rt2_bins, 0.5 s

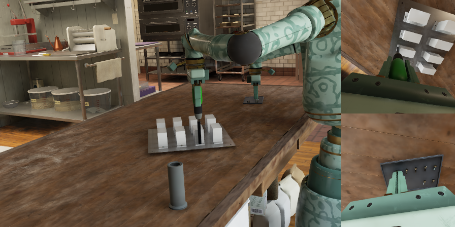R 497 -408 15, 0 0 -100, -36 93 0, 3. L 434 368 169, 0 1 -100, 58 -81 -1, 34. Base. Camera -202 1546 476, 52 -82 -25, -85 -52 -7

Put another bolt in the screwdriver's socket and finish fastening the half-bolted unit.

0 125 127 128 128 128 128 240 128 128 127 128 128 128 253 128 128 128
